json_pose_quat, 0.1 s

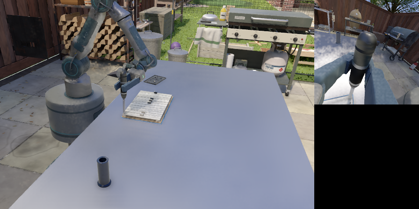R 371 -205 172, -33 -91 -26, -94 34 -1, 27. Base. Camera 831 -1269 668, -21 87 -45, 97 26 4
{"arm": {"position": [0.371, -0.205, 0.172], "rotation": [0.498, 0.453, -0.651, 0.352], "gripper": 0.027}, "base": [0.000, 0.000, 0.000]}

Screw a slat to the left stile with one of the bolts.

{"arm": {"position": [0.371, -0.205, 0.167], "rotation": [0.498, 0.453, -0.651, 0.351], "gripper": 0.000}}
